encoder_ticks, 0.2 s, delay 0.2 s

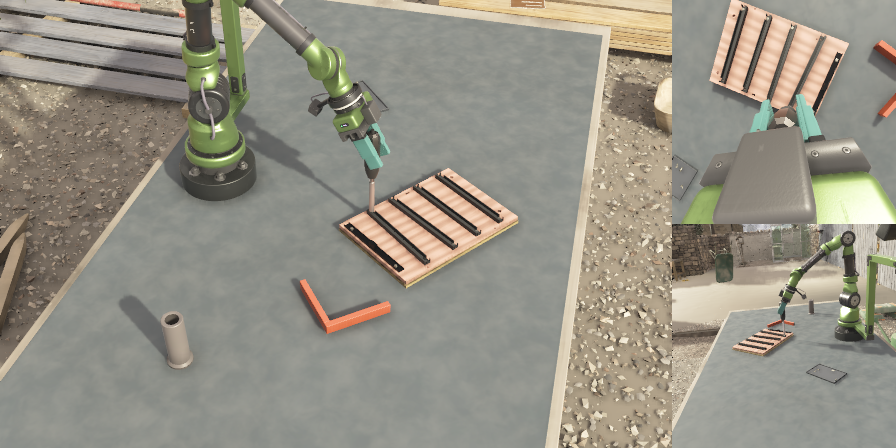R joints -22 -3 -30 129 -5 29 -13, 382 -50 174, 48 -3 -88, -8 -100 -1, 34. Camera 716 -1380 1203, -23 71 -66, 96 29 -2
1793,2015,1701,3513,1986,2374,1900,34

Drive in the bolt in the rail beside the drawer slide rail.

1792,2028,1701,3505,1997,2377,1891,0
